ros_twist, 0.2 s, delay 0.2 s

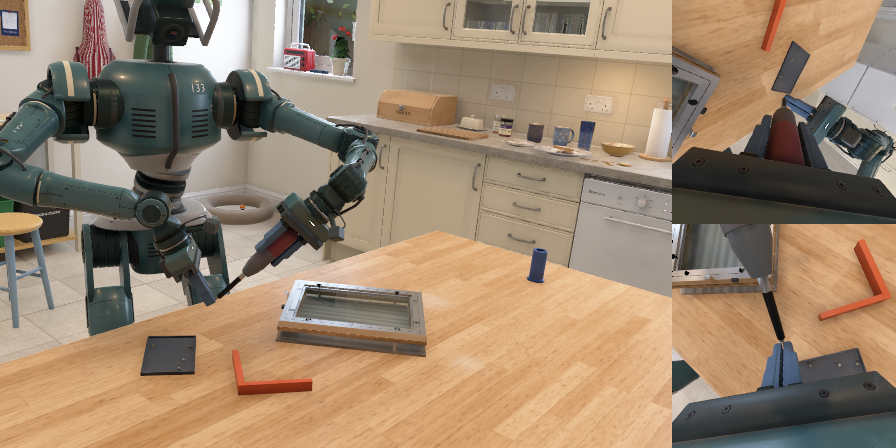R 459 -14 96, 17 47 -86, 94 -34 0, 2. L 501 93 193, -24 -66 -71, -1 -73 69, 35. Base. Camera 1623 -395 614, -84 47 -28, 47 88 7

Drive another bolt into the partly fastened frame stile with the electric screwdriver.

right_twist: {linear: {x: 0.000, y: 0.000, z: 0.000}, angular: {x: 0.00, y: 0.00, z: 0.00}}
right_gripper: {position: 0.000}
left_twist: {linear: {x: -0.001, y: -0.005, z: 0.000}, angular: {x: 0.00, y: 0.00, z: 0.00}}
left_gripper: {position: 0.001}
cmd_vel: {linear: {x: 0.000, y: 0.000}, angular: {z: 0.00}}
